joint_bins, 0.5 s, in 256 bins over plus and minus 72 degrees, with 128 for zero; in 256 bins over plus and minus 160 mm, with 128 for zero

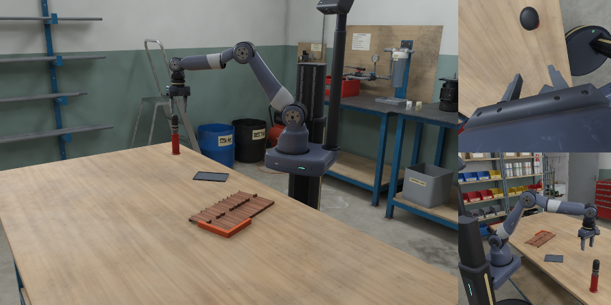R joints 77 46 50 4 85 44, 206 -552 252, 6 2 -100, -85 52 -4, 56. Torso joints 466. Base. Camera 1839 624 660, -84 -46 -30, -48 88 0

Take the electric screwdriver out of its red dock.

139 142 104 123 138 119 129 128 128 128 128
